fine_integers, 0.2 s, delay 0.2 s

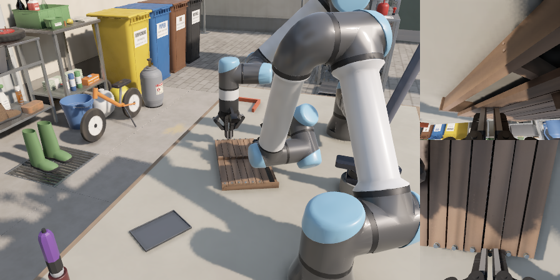R 488 -147 817, -1 0 -100, 84 54 -1, 5. L 360 -106 811, 64 -37 -68, 50 87 0, 8. Camera 72 1046 1454, 34 -82 -47, -93 -38 -2
48770,-14725,81664,-15090,-27473,142,524,35977,-10623,81054,5970,22533,-2643,798

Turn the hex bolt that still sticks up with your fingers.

48754,-14732,81626,-15087,-27468,157,637,36001,-10614,79483,6093,22794,-2548,848
